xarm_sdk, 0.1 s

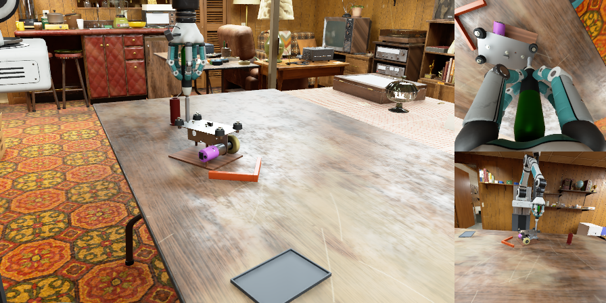R 537 176 243, -2 -1 -100, 18 98 -1, 24, tips 0 -23 146, 20 -7 147, 12 15 146, -10 15 147, -19 -6 147. Base. Camera 171 -961 437, 38 86 -35, 92 -40 0
arm.set_servo_cartesian([537.4, 175.7, 242.9, -179.1, -1.0, 169.6])
arm.set_gripper_position(129)
arm.move_thumb(0.0, -22.8, 145.8)
arm.move_index(20.1, -6.6, 146.7)
arm.move_middle(11.6, 14.9, 146.3)
arm.move_ring(-10.3, 14.9, 146.7)
arm.move_little(-19.4, -6.0, 146.6)
base.move(0.0, 0.0, 0.0)

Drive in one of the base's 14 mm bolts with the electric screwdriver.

arm.set_servo_cartesian([536.5, 175.1, 238.2, -179.3, -1.1, 169.6])
arm.set_gripper_position(49)
arm.move_thumb(1.0, -6.8, 137.0)
arm.move_index(-5.0, 0.8, 131.8)
arm.move_middle(-0.7, -0.8, 134.5)
arm.move_ring(4.5, -6.9, 129.9)
arm.move_little(6.6, 1.7, 129.8)
